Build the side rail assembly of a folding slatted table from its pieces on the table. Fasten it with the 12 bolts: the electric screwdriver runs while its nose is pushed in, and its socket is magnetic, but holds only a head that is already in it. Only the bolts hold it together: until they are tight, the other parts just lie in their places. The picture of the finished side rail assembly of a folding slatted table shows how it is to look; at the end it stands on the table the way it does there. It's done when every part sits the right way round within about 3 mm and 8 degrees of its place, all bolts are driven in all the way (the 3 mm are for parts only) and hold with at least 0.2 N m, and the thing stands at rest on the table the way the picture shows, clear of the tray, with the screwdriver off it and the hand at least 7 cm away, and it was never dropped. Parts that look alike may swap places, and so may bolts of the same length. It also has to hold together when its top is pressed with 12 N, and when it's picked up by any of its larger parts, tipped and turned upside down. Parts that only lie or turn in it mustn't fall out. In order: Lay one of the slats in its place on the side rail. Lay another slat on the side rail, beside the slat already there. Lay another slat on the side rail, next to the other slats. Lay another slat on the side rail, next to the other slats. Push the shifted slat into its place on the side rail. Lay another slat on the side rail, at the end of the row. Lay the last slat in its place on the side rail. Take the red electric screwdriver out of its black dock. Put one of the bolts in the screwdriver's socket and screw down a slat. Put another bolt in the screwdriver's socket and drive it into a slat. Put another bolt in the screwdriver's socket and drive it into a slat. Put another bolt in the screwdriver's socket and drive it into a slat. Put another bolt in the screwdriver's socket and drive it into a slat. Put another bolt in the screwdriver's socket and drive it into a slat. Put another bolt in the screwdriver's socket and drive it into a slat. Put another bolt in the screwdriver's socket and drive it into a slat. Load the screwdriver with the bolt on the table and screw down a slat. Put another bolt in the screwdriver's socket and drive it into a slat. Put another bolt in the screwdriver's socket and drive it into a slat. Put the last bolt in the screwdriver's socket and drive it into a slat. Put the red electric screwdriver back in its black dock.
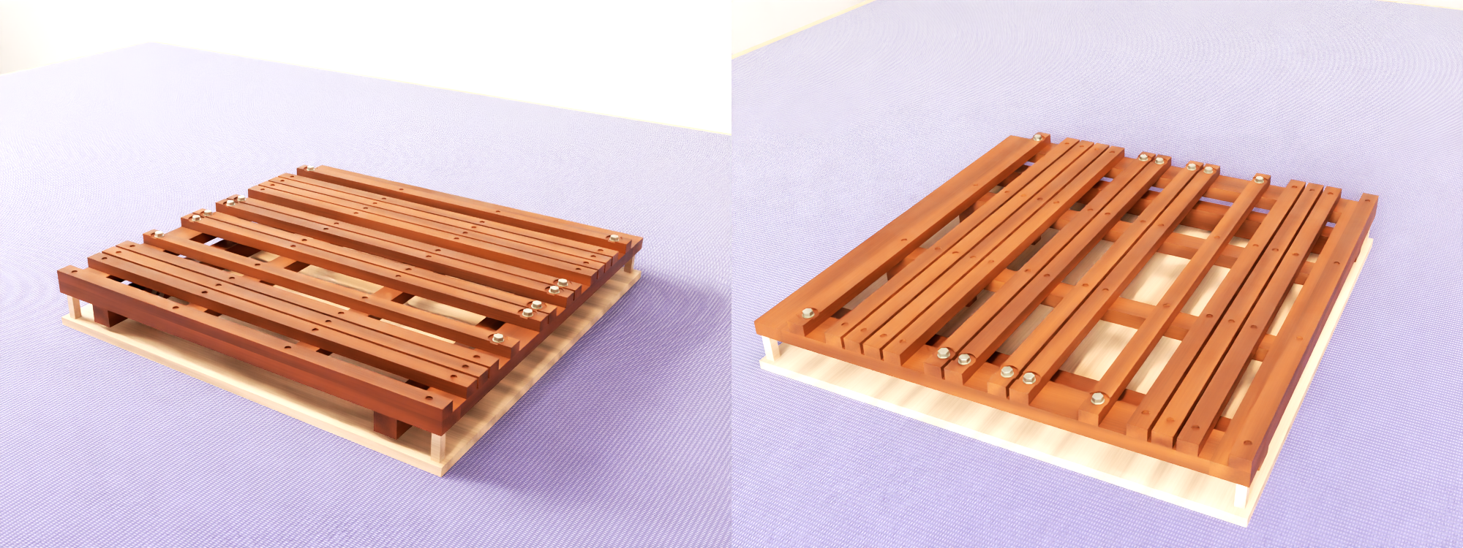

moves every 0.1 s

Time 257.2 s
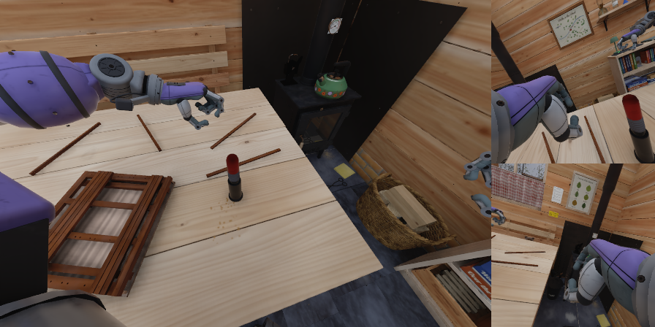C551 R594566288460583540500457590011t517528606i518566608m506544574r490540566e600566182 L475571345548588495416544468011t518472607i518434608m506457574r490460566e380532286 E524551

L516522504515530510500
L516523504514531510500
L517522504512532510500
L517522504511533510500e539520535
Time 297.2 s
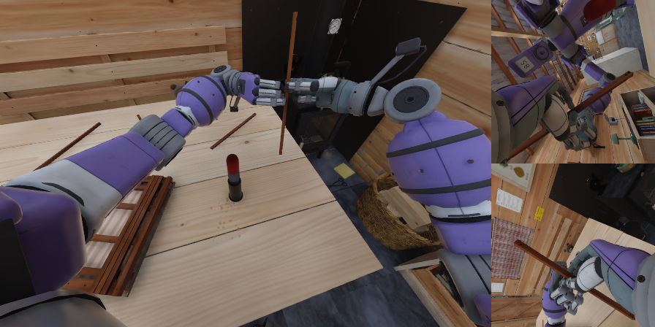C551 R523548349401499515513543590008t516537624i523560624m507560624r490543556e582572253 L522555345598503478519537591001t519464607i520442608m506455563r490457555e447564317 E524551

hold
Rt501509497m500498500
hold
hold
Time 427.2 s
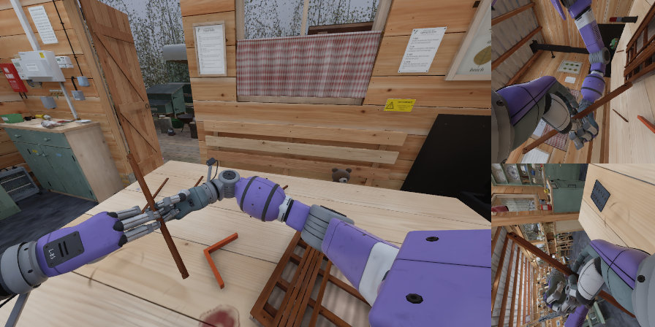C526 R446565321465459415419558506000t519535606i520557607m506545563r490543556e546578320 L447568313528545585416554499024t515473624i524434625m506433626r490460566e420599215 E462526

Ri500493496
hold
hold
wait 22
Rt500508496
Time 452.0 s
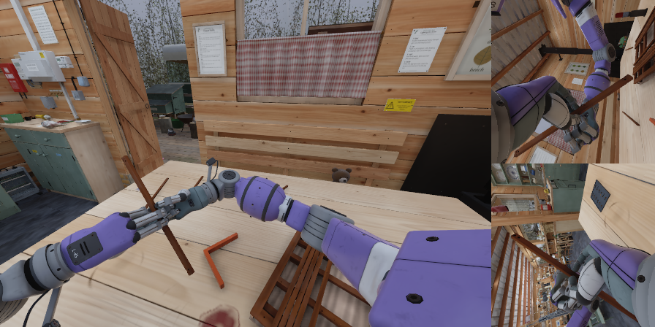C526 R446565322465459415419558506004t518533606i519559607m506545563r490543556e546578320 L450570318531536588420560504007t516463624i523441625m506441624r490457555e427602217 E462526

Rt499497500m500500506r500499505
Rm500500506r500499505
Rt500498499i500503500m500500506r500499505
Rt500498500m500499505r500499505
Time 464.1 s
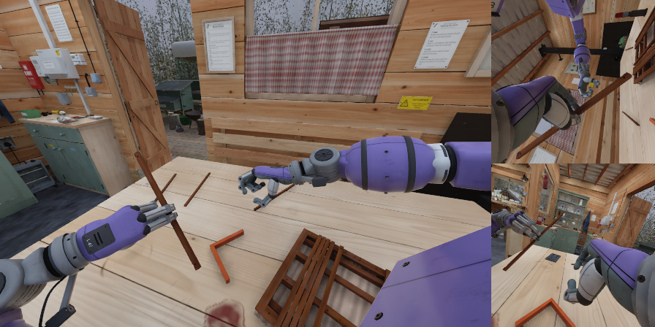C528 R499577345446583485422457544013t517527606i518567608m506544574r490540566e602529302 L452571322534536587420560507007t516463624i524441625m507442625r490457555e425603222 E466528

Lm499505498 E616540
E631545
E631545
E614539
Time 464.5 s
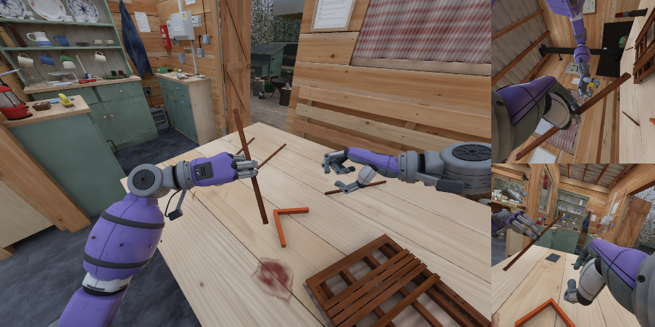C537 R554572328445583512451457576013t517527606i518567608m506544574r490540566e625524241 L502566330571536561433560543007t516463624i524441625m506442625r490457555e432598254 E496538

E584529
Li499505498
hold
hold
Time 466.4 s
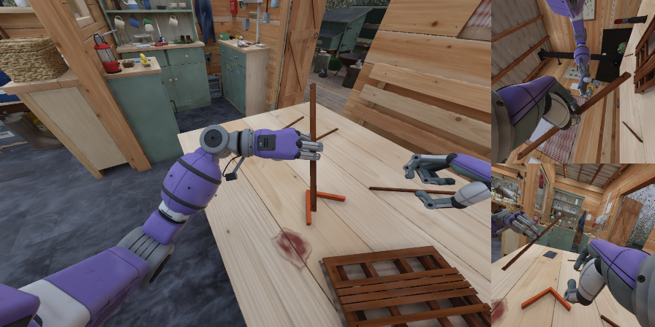C544 R588570304453583531482457588013t517527606i518567608m506544574r490540566e623522197 L540564324588536531453560564007t516464624i523441625m506442625r490457555e447595278 E513544

B456473461
B451470456
B447468453
B443466450
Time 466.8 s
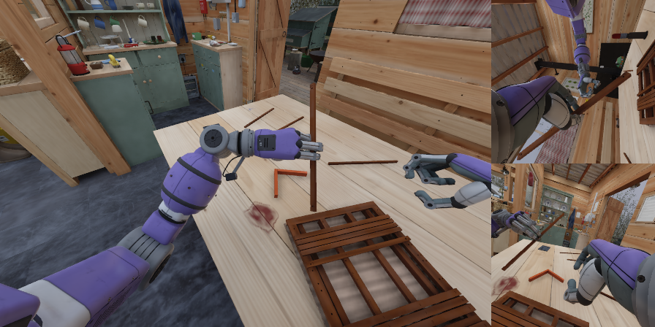C543 R591568301453583532483456588013t517527606i518567608m506544574r490540566e624520194 L543562322588536530453560565007t516464624i523441625m506442625r490457555e449593277 E512544

B441465448
B441465448
B441465448
B442466449
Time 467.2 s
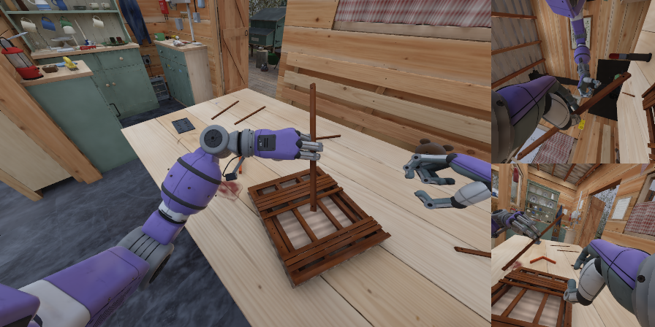C544 R592569300453583532482456588013t517527606i518567608m506544574r490540566e626522193 L544563321588536531453560565007t516464624i523441625m506442625r490457555e451595275 E512544

B444467451
R499500500 B447469453
B452471457
B458474462
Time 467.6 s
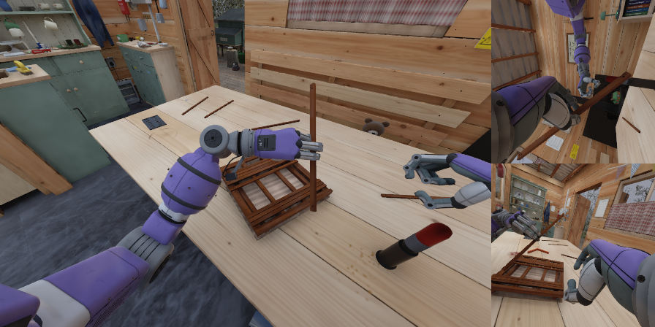C543 R589568300453582532483456588013t517527606i518567608m506544574r490540566e623520194 L541561321588536531453560565007t516464624i523441625m506442625r490457555e448593276 E512544

B463477467
B470481473
B477485480
B485490486
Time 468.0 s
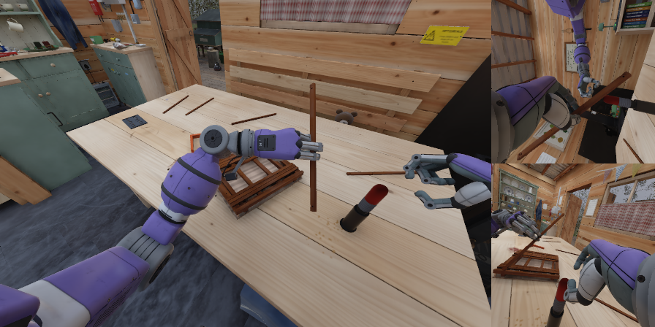C544 R589569304453582531482456588013t517527606i518567608m506544574r490540566e624521198 L541563324588536532452560564007t516464624i523441625m506442625r490457555e448595279 E512544

B493495493
hold
hold
Lm500504498
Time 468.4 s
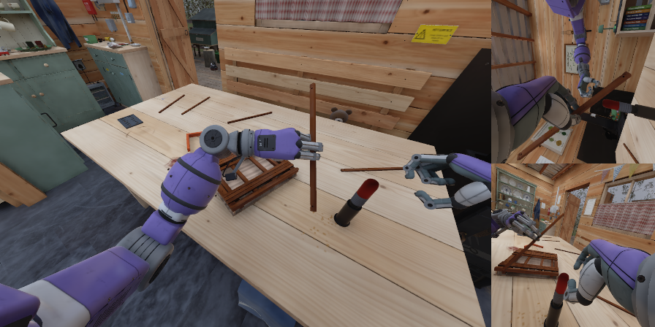C544 R587571304453583531481456588013t517527606i518567608m506544574r490540566e624523198 L539565324587536533452560564007t516464624i523441625m506442625r490457555e447596276 E512544

hold
hold
hold
hold
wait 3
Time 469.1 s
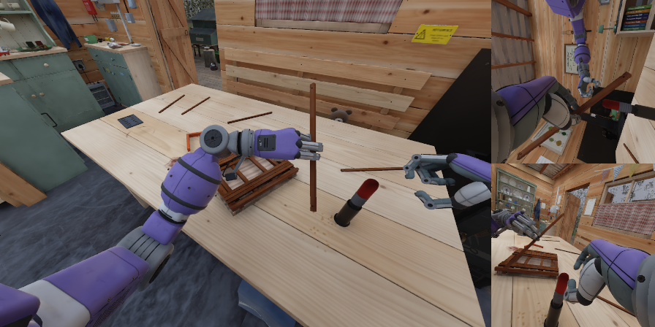C544 R587571304453583531481456588013t517527606i518567608m506544574r490540566e624523198 L539564323587536533452560564007t516464624i523441625m506442624r490457555e447596276 E512544

hold
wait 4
L496502504501499504500
L492504509502499509500
L486508515504499516500
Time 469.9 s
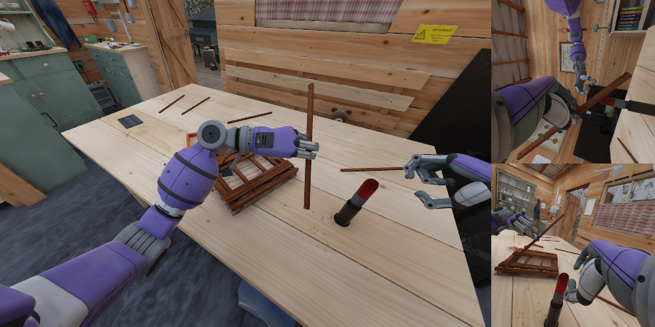C544 R587571304453583531481456588013t517527606i518567608m506544574r490540566e624523198 L537566326584543534446554564007t516464624i523441625m506442624r490457555e445594279 E512544

L482513519505498521500
L479514522506497524500
L478513523506498525500
L479513523505498525500
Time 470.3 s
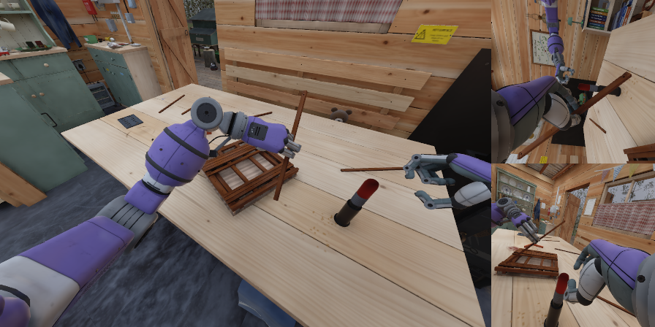C544 R587571304453583531481456588013t517527606i518567608m506544574r490540566e624523198 L527572335563565541430527566007t516464624i523441625m506442624r490457555e438584288 E512544

L479514523505498526500
L479514523505499526500
L479514524505499526500
L480514524504499525500i499504499
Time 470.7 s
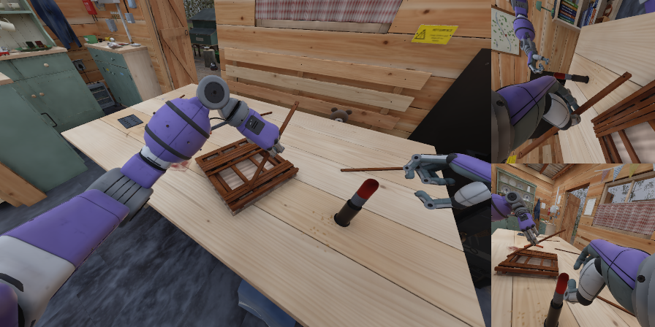C544 R587571304453583531481456588013t517527606i518567608m506544574r490540566e624523198 L517579346534581547424494565007t516464624i523441625m506442624r490457555e436572297 E512544

L479514524504499526500
L480514523504499526500
L480514523504499525500
L480514523503499526500
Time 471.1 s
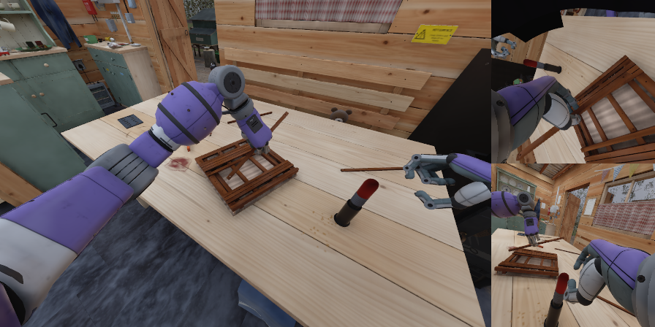C544 R587571304453583531481456588013t517527606i518567608m506544574r490540566e624523198 L507586356503586551431464563007t516463624i523441625m506442624r490457555e441562303 E512544

L481515523503499526500
L481516524503499526500
L481519525502499526500
L483523520502499522500
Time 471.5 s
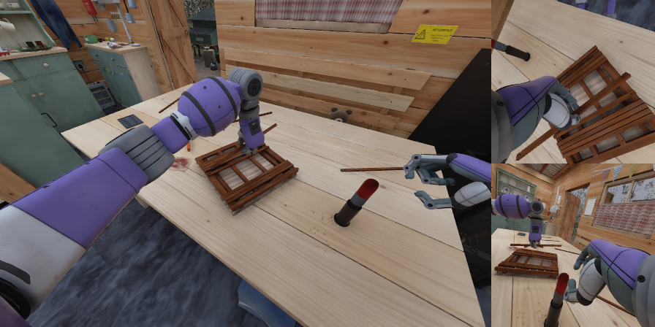C544 R587571304453583531481456588013t517527606i518567608m506544574r490540566e624523198 L497593366470579553449440561007t516463624i523441625m506442624r490457555e451553307 E512544

L488528513502499516500
L493530507501500510500
L498528504500500505500
L501526502
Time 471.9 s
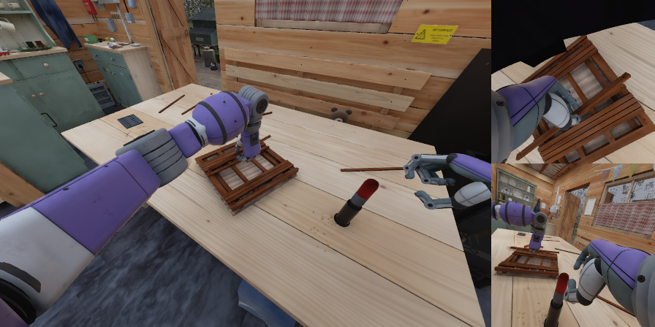C544 R587571304453583531481456588013t517527606i518567608m506544574r490540566e624523198 L494604369460574553457433560007t516463624i523441625m506442624r490457555e457554306 E512544

L501526500
L501522500
L500517500
L500510500
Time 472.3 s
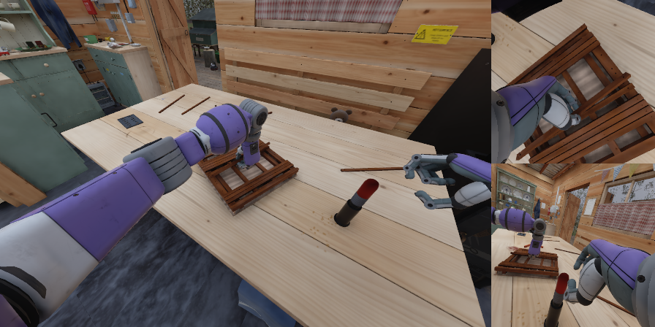C544 R587571304453583531481456588013t517527606i518567608m506544574r490540566e624523198 L494612369460574553457433561007t516463624i523441625m506442624r490457555e459558305 E512544

L500505500
L500501500
hold
Lt500491497
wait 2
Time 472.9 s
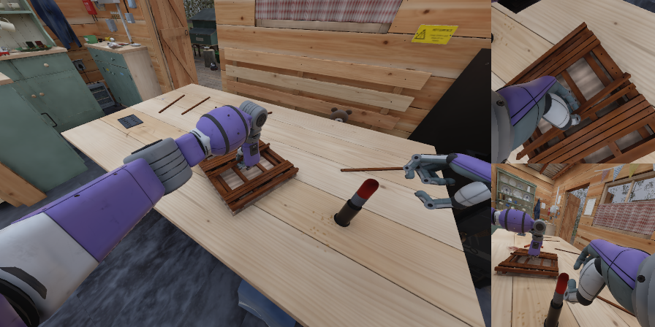C544 R587571304453583531481456588013t517527606i518567608m506544574r490540566e624523198 L494613369460574554457433560007t516463624i523441625m506442624r490457555e459559305 E512544

Lm500504498
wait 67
Lt501492497
hold
Lt501492498
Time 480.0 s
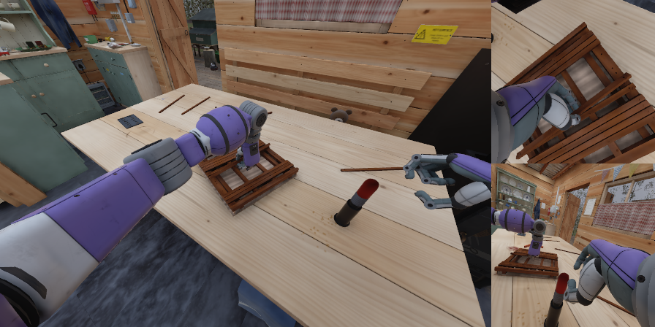C544 R587571304453583531481456588013t517527606i518567608m506544574r490540566e624523198 L494613369460574554457433560007t516463623i523441625m506442624r490457555e459559305 E512544

hold
Li499505498
hold
hold
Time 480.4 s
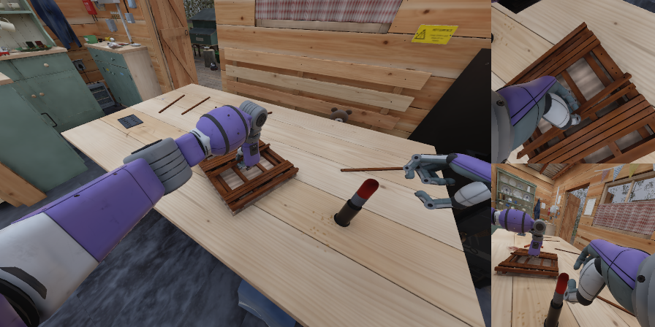C544 R587571304453583531481456588013t517527606i518567608m506544574r490540566e624523198 L494613369460574554457433560007t516463624i523441625m506442624r490457555e459559305 E512544

Li500504499
Lt501491497
hold
hold
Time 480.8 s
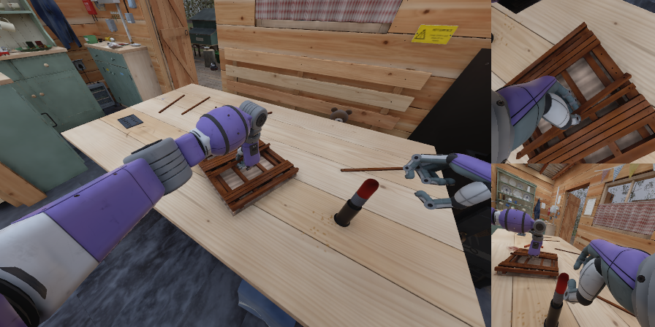C544 R587571304453583531481456588013t517527606i518567608m506544574r490540566e624523198 L494613369460574554457433560007t516463624i523441625m506442624r490457555e459559305 E512544

hold
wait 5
Li499505498
hold
hold
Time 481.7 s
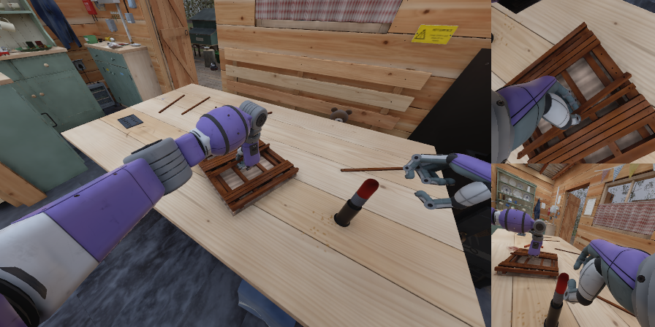C544 R587571304453583531481456588013t517527606i518567608m506544574r490540566e624523198 L494613369460574554457433560006t516463624i523441625m506442624r490457555e459559305 E512544

Lt500491497
hold
hold
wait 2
Li499504499
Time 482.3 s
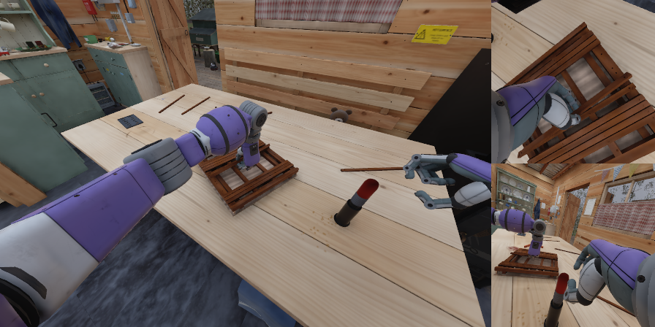C544 R587571304453583531481456588013t517527606i518567608m506544574r490540566e624523198 L494613369460574554457433560006t516463624i523441625m506442624r490457555e459559305 E512544

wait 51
Lt500491497
hold
hold
hold
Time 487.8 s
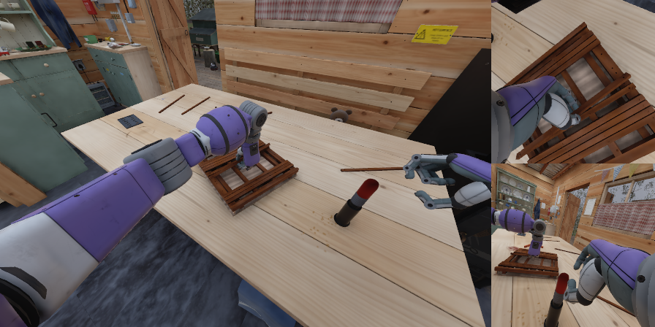C544 R587571304453583531481456588013t517527606i518567608m506544574r490540566e624523198 L494613369460574554457433560007t516463624i523441625m506442624r490457555e459559305 E512544

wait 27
Li500504499
hold
hold
hold
hold
hold
hold
hold
hold
hold
Li499505499
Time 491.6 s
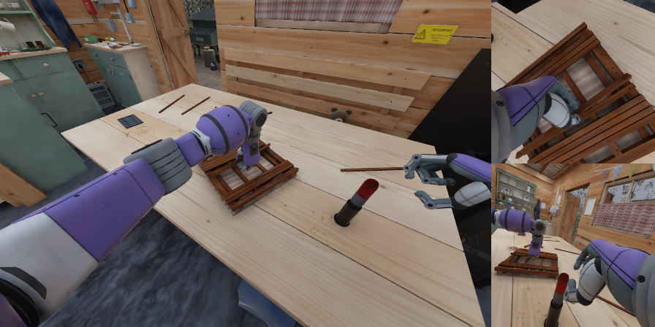C544 R587571304453583531481456588013t517527606i518567608m506544574r490540566e624523198 L494613369460574554457433560007t516463624i523441625m506442624r490457555e459559305 E512544

hold
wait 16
Lt501491497
hold
hold
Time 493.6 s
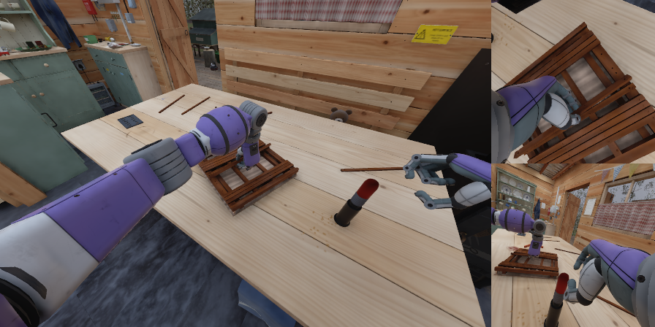C544 R587571304453583531481456588013t517527606i518567608m506544574r490540566e624523198 L494613369460574554457433560006t516463624i523441626m506442624r490457555e459559305 E512544

Lm500504499
Li499505498
hold
Lm500504498
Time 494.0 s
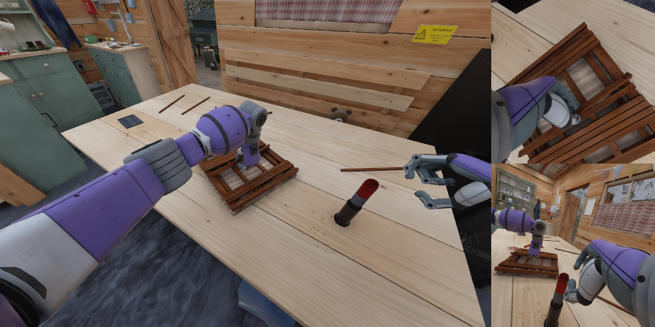C544 R587571304453583531481456588013t517527606i518567608m506544574r490540566e624523198 L494613369460574554457433560006t516463624i523441625m506442625r490457555e459559305 E512544

hold
hold
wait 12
Li500504499
hold
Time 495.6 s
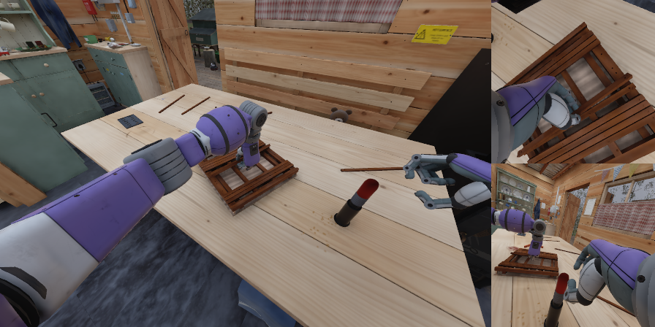C544 R587571304453583531481456588013t517527606i518567608m506544574r490540566e624523198 L494613369460574554457433560006t516463624i523441625m507442625r490457555e459559305 E512544

hold
Li499505498
hold
hold
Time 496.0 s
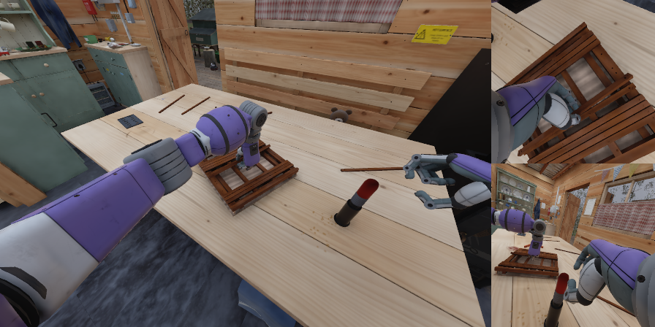C544 R587571304453583531481456588013t517527606i518567608m506544574r490540566e624523198 L494613369460574554457433560006t516463624i523441625m507441625r490457555e459559305 E512544

Lm499505498
hold
hold
hold
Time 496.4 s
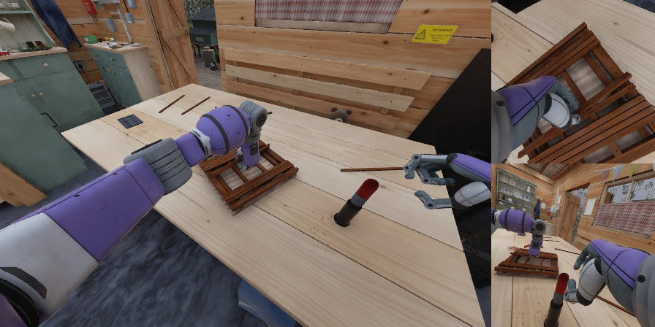C544 R587571304453583531481456588013t517527606i518567608m506544574r490540566e624523198 L494613369460574554457433560006t516463624i523441625m506442625r490457555e459559305 E512544

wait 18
Li500504499
hold
hold
hold
Li499505498
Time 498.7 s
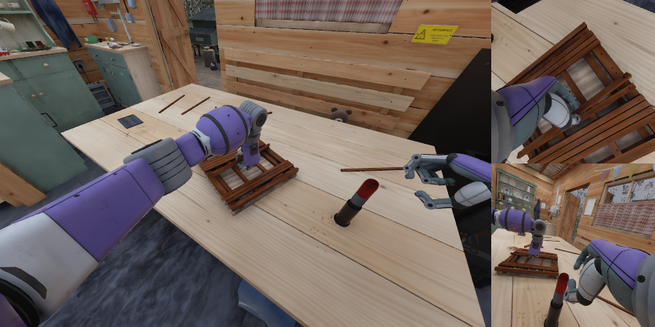C544 R587571304453583531481456588013t517527606i518567608m506544574r490540566e624523198 L494613369460574554457433560006t516463624i524441625m506442625r490457555e459559305 E512544

hold
hold
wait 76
Li499504499
hold
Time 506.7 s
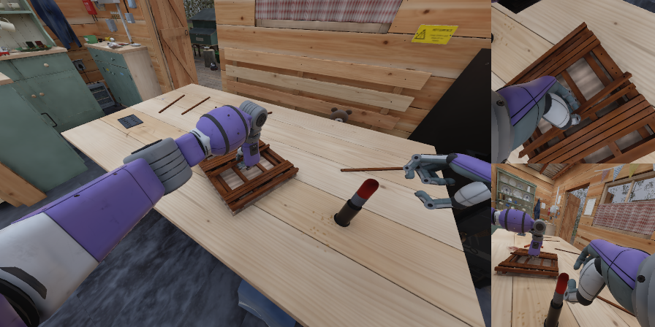C544 R587571304453583531481456588013t517527606i518567608m506544574r490540566e624523198 L494613369460574554457433560006t516463624i523441625m506442625r490457555e459559305 E512544

hold
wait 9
Lt500492497
hold
hold
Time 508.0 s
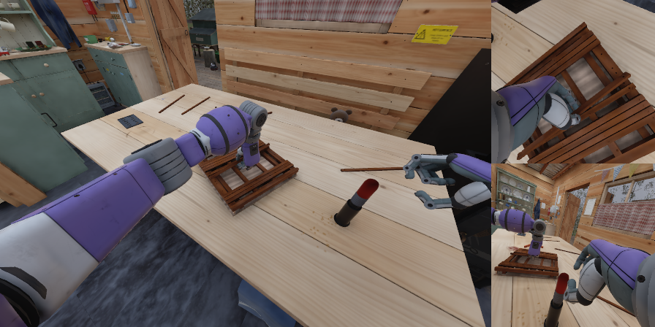C544 R587571304453583531481456588013t517527606i518567608m506544574r490540566e624523198 L494613369460574554457433560007t516463623i523441625m506442625r490457555e459559305 E512544

hold
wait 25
Lt500492498
hold
hold
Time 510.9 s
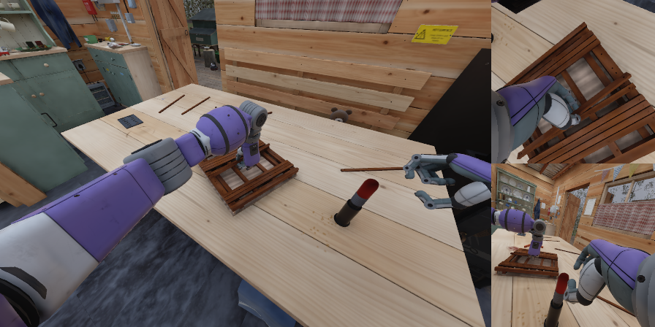C544 R587571304453583531481456588013t517527606i518567608m506544574r490540566e624523198 L494613369460574554457433560007t516463624i523441625m506442625r490457555e459559305 E512544

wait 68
Lt501491497
hold
hold
hold
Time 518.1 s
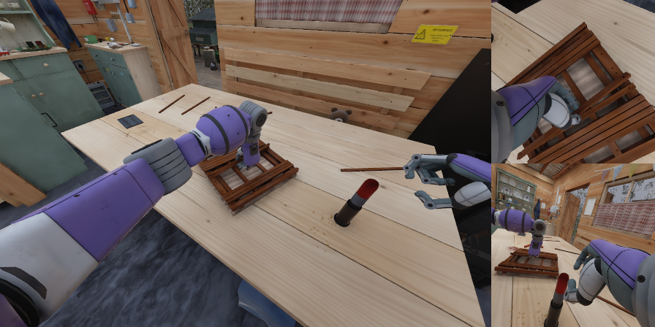C544 R587571304453583531481456588013t517527606i518567608m506544574r490540566e624523198 L494613369460574554457433560006t516463624i523441625m506442625r490457555e459559305 E512544

Lm500505497
hold
hold
hold
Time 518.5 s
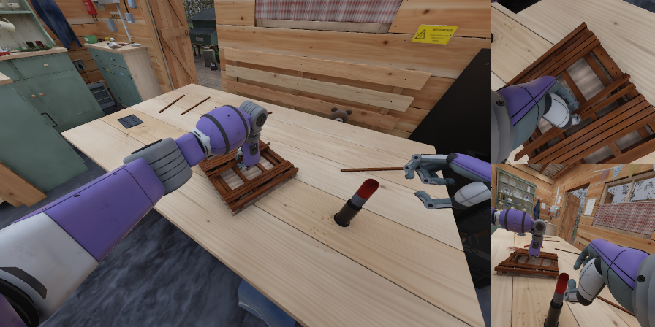C544 R587571304453583531481456588013t517527606i518567608m506544574r490540566e624523198 L494613369460574554457433560006t516463624i523441625m506442624r490457555e459559305 E512544

Lm500504498
hold
hold
Lt500492497
hold
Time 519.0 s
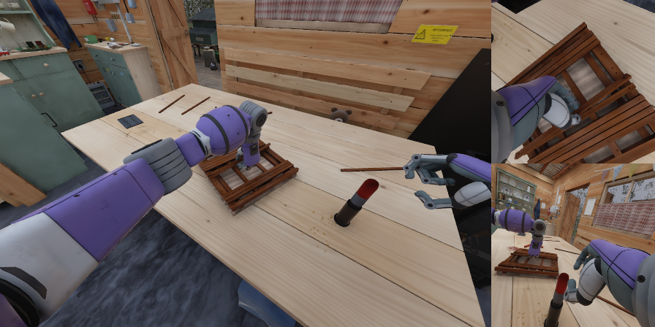C544 R587571304453583531481456588013t517527606i518567608m506544574r490540566e624523198 L494613369460574554457433560007t516463624i523441625m507442624r490457555e459559305 E512544

hold
hold
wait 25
Lm499504499
hold
